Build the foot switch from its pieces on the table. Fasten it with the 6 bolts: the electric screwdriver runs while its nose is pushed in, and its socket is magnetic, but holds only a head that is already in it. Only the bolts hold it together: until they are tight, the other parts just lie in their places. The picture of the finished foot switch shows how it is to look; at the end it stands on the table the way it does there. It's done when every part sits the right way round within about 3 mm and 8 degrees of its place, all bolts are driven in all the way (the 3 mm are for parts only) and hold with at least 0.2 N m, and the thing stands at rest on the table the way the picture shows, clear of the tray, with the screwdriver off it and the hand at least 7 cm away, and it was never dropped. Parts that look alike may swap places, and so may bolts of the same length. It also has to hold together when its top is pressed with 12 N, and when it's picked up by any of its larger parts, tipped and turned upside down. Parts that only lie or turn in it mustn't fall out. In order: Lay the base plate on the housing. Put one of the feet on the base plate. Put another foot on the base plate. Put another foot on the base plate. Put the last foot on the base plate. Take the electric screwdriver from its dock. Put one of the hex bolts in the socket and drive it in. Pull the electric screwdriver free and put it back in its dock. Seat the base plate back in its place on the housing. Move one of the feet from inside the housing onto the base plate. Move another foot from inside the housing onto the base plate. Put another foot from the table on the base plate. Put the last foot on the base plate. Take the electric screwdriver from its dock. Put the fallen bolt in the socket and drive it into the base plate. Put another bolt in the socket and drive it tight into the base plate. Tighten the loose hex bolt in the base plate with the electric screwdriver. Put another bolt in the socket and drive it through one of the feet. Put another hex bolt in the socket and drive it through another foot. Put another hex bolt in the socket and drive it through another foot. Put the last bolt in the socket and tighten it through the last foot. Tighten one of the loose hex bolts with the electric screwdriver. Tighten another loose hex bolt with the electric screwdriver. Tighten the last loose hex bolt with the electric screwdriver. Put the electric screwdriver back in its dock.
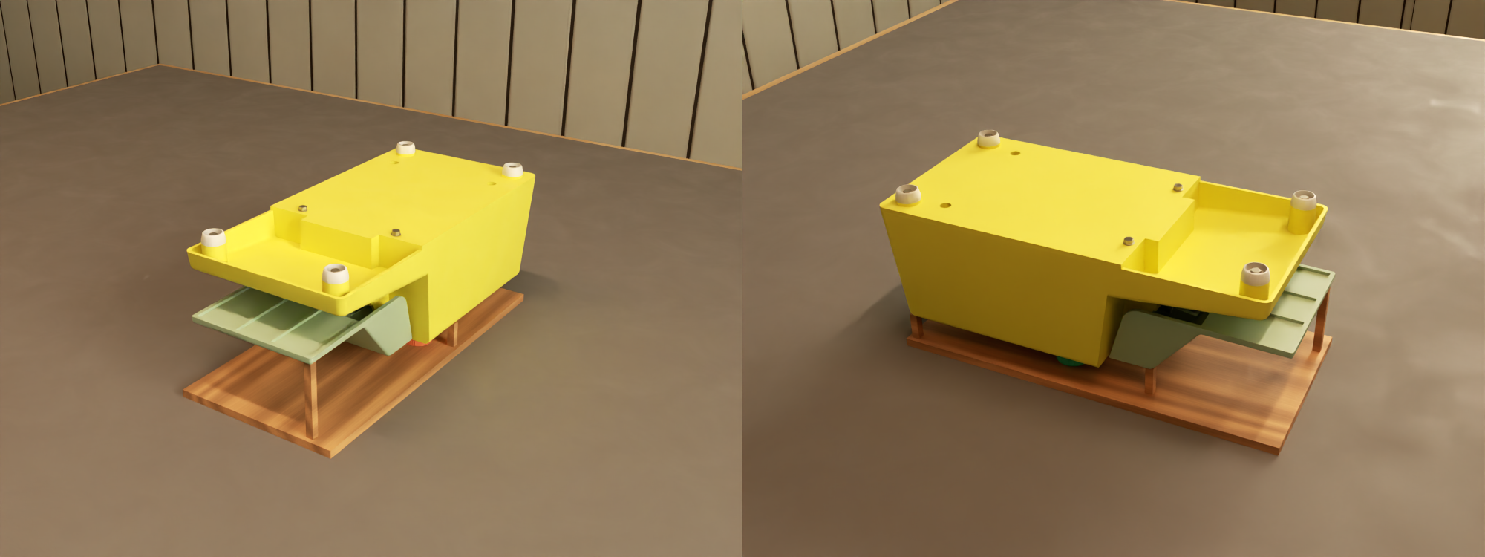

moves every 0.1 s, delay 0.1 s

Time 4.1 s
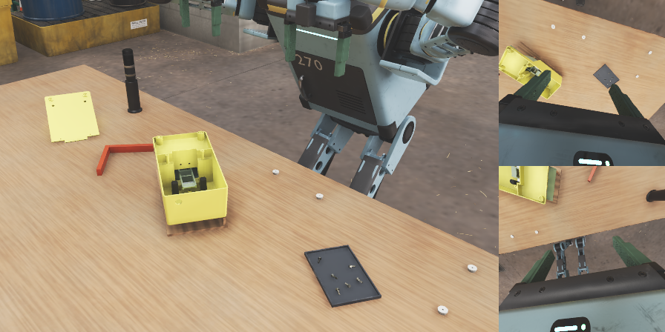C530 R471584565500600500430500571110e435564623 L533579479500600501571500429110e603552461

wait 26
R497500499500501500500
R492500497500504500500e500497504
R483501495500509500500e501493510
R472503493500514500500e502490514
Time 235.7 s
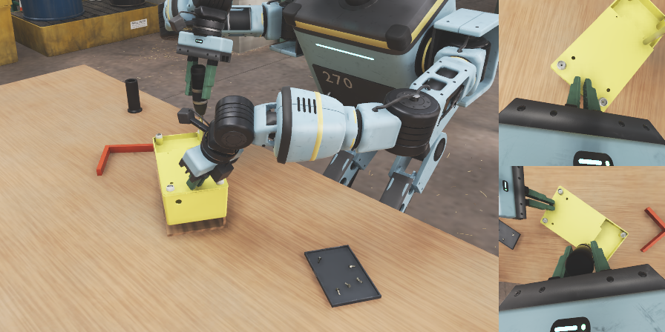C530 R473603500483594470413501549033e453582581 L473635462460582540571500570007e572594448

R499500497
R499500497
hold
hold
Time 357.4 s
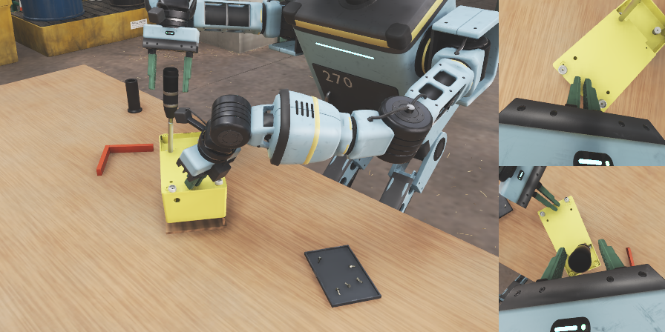C530 R459598497492593464400492503060e452578586 L472635462461583540571500570007e570599450

hold
hold
hold
hold
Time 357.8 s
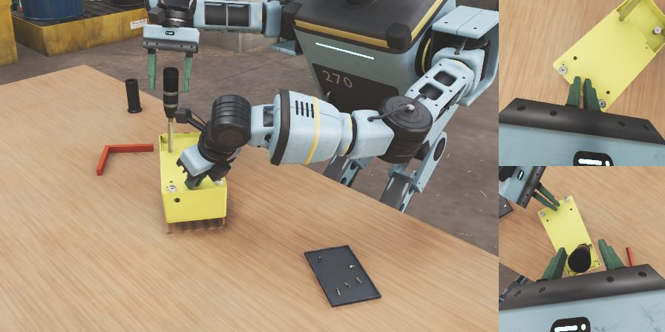C530 R459598497492593464400492503060e452578586 L472635462461583540571500570007e570599450

hold
hold
hold
hold
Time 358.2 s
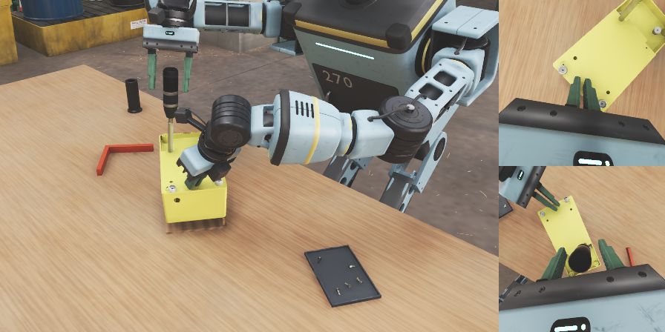C530 R459598497492593464400492503060e452578586 L472635462461583540571500570007e570599450

hold
hold
hold
hold
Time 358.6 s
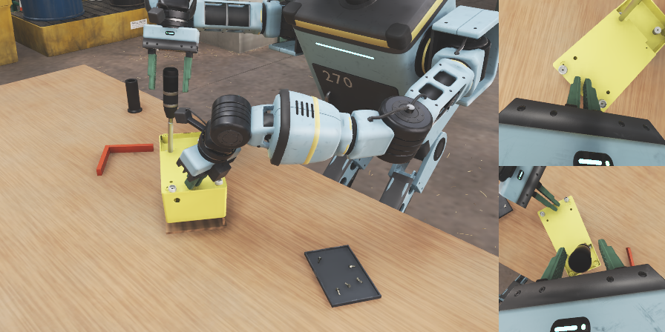C530 R459598497492593464400492503060e452578586 L472635462461583540571500570007e570599450

hold
hold
hold
hold
L500504499
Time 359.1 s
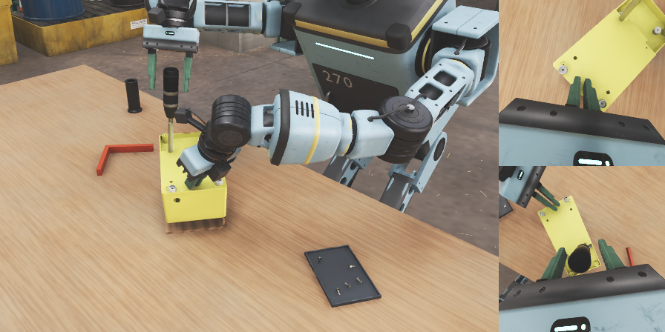C530 R459598497492593464400492503060e452578586 L472635462461583540571500570007e570599450

hold
hold
hold
hold
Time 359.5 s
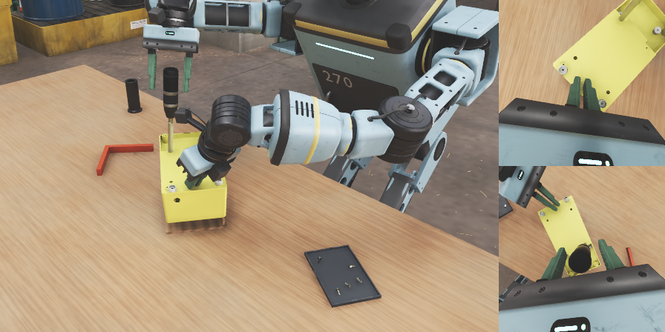C530 R459598497492593464400492503060e452578586 L472635462461583540571500570007e570599450

hold
hold
hold
hold
hold
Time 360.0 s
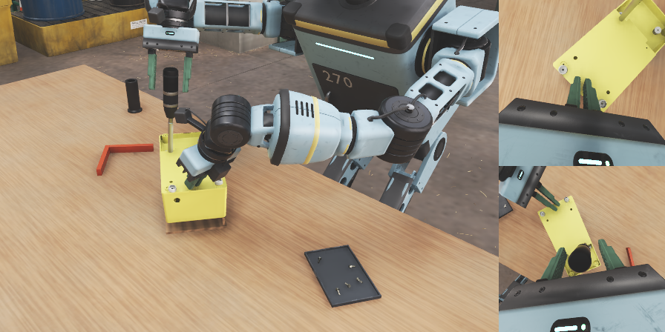C530 R459598497492593464400492503060e452578586 L472635462461583540571500570007e570599450

hold
hold
L500503499
L500502499
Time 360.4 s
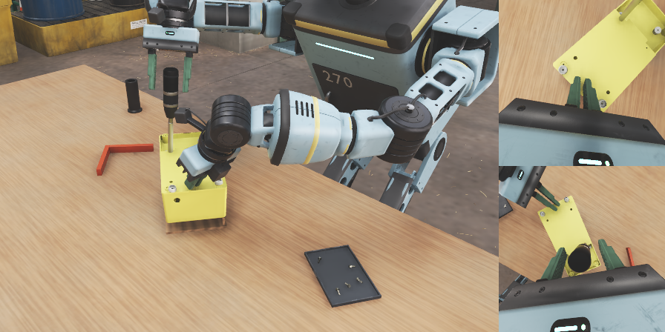C530 R459598497492593464400492503060e452578586 L472635462461583540571500570007e570599450

L500501499
L500498499
L500495499
L500493500
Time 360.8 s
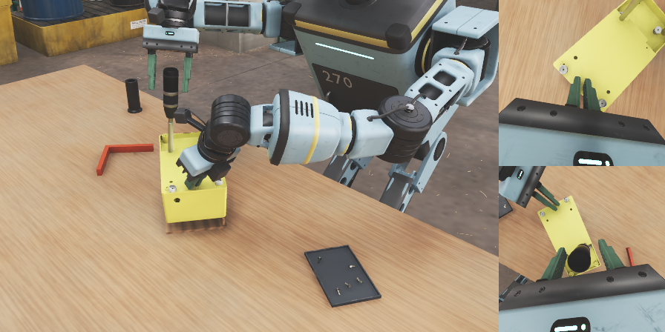C530 R458598496492593464400492503060e452578586 L472635462461583540571500570007e570598450

L500495501
hold
hold
hold
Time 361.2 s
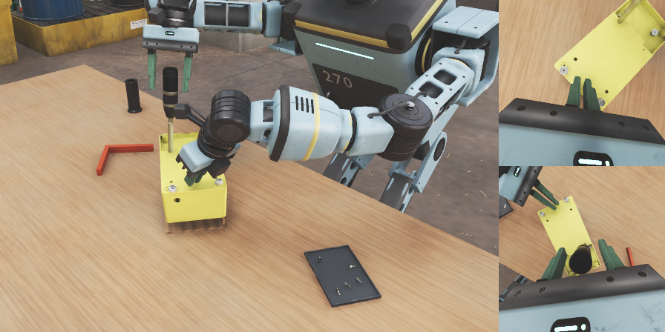C530 R458598496492593464400492503060e452578586 L472633462461583540571500570007e570597450

hold
hold
hold
hold
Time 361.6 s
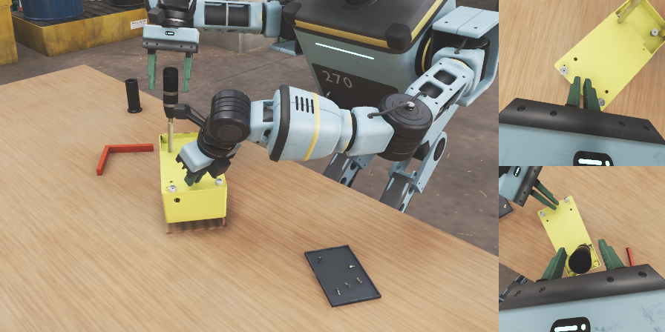C530 R458598496492593464400492503060e452578586 L472633462461583540571500570007e570597450

hold
hold
hold
hold
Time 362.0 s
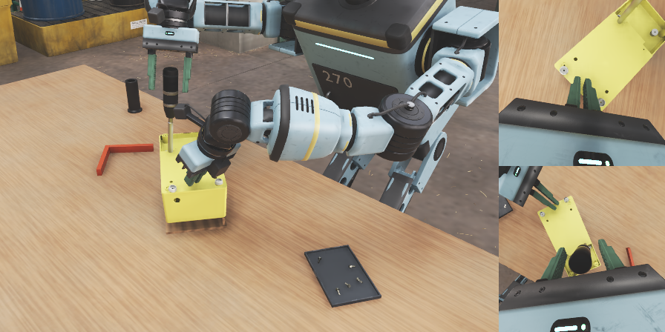C530 R458598496492593464400492503060e452578586 L472633462461583540571500570007e570597450

L500499500500501500500
L499497500499502501500
L499495500496504502500
L499494499492509504500
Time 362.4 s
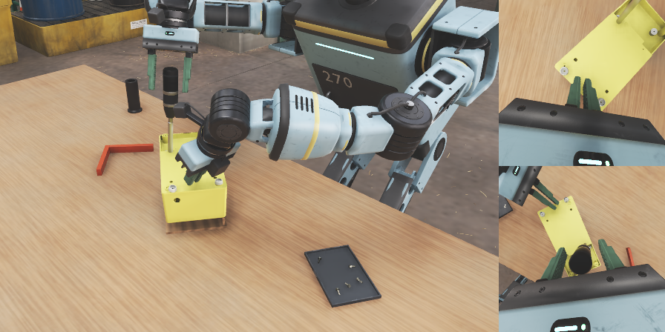C530 R458598496492593464400492503060e452578586 L472632462461583539573501569007e569597451

L498493498487514506500
L497493498483519508505
L496494499480522508500
L495495498479524508505
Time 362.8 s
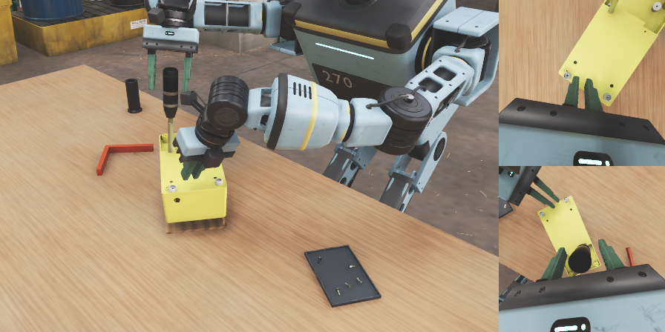C530 R458598496492593464400492503060e452578586 L471629461461587531585521548012e569594451

L494495498478525507500
L494496497478526506508
L494496498478526505500
L494496498479526504503
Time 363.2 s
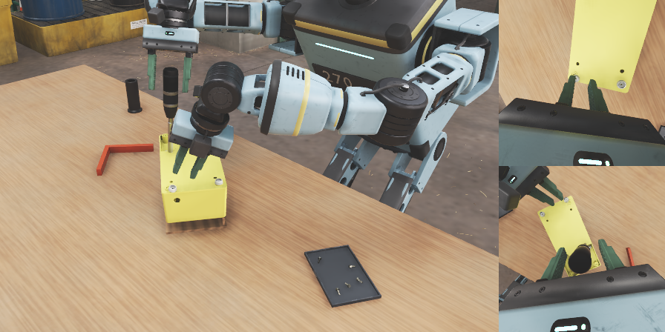C530 R458598496492593464400492503060e452578586 L469627460461591517592539503025e567590452

L494496498479526503500
L494497497478526502500
L493498498478526501500
L493498498479526499500
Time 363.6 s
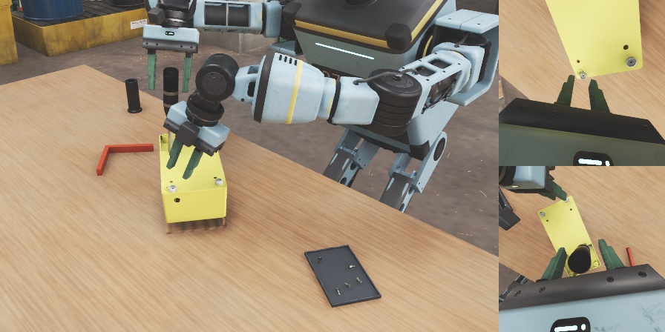C530 R458598496492593464400492503060e452578586 L466626459461592502582536455028e564586454

L494501498479526498500
L494502498479525497500
L494503498481523497500
L495504498485519497500
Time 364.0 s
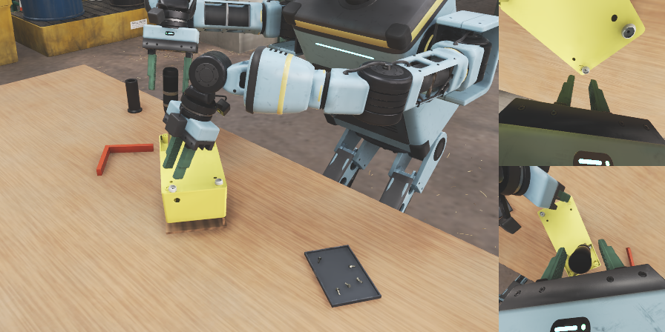C530 R458598496492593464400492503060e452578586 L463626458462592488558514419028e561583457

L497504499490513498500
L499503499494507499500
L500503499497503499500
hold
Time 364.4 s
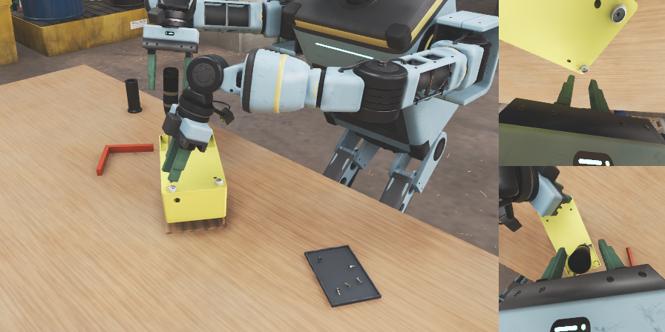C530 R458598496492593464400492503060e452578586 L462628458462591482543501410028e560583459

hold
L500500500500500500500
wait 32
L500502500
L499505500
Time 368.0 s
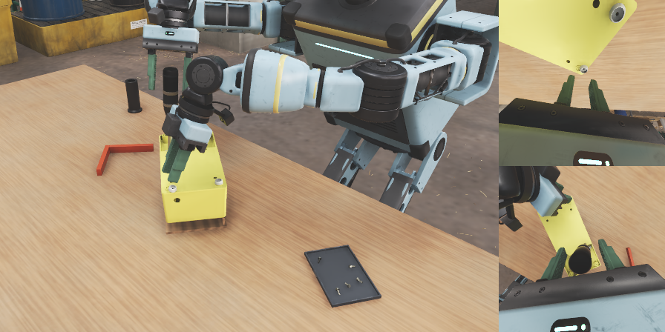C530 R458598496492593464400492503060e452578586 L462628458462591482542500409028e559583459

L498509500
L498511500
L499511500
L500509500
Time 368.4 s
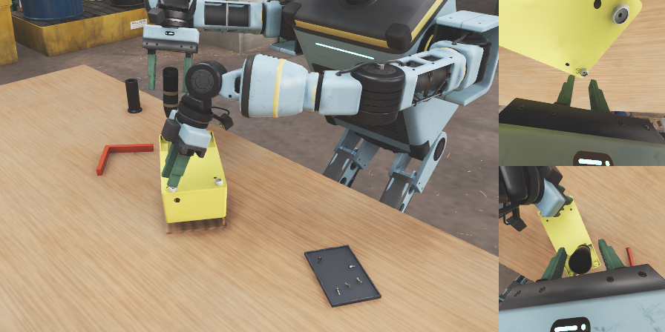C530 R458598496492593464400492503060e452578586 L461631458462591482542500409028e559584459

L500506500
L500503500
L500502500
L500501500500500500495
